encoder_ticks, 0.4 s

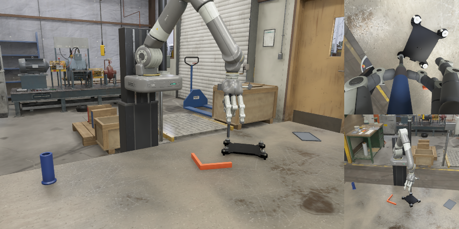R joints -25 31 2 117 -12 39 47, 481 216 156, -1 0 -100, 88 -47 -1, 23, tips 0 -26 157, 30 94 176, 0 20 160, -30 94 176. Torso joints 804. Base. Camera 1335 -644 426, -83 52 -22, 53 85 0
1758,2396,2070,3378,1916,2487,2578,23,0,-26,157,30,94,176,0,20,160,-30,94,176,804,0,0,2048

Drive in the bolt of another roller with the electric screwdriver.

1758,2391,2070,3377,1916,2492,2576,8,0,-11,150,30,94,176,0,-5,145,-30,94,176,799,0,0,2048
